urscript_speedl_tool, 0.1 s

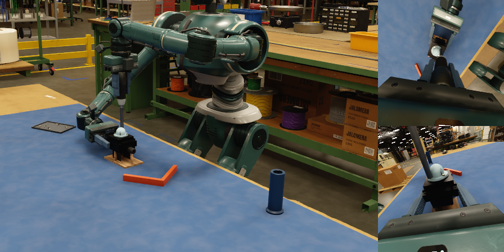R -233 560 1603, 66 13 -74, -75 0 -67, 72. L -214 382 1604, 0 100 0, 66 0 75, 34. Base. Camera 1377, 1 30 96, 100 -2 0

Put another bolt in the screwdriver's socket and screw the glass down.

speedl(in_tool([0.000, 0.000, 0.000, 0.00, 0.00, 0.00]), a=5) # right
rq_move(112) # right
speedl(in_tool([0.003, 0.005, 0.005, 0.00, 0.00, 0.00]), a=5) # left
rq_move(255) # left
set_base([0.000, 0.000, 0.00])
